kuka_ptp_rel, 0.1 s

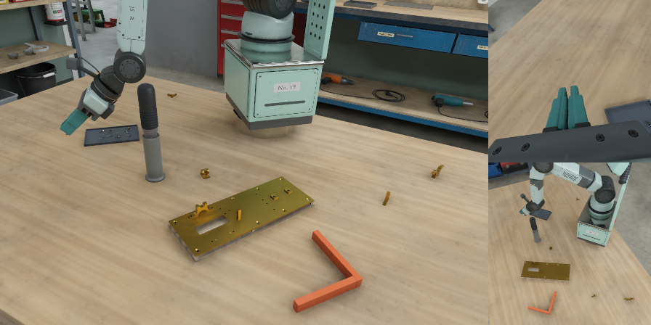R joints -22 55 -6 117 -156 38 1, 548 76 93, 73 -6 -68, -8 -100 1, 6. Camera 400 960 506, -28 -80 -53, -95 31 4

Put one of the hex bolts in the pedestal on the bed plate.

PTP_REL {A1 -1.59, A2 -0.21, A3 0.33, A4 -2.83, A5 4.10, A6 -5.74, A7 -4.36}
GRIP(0.0)
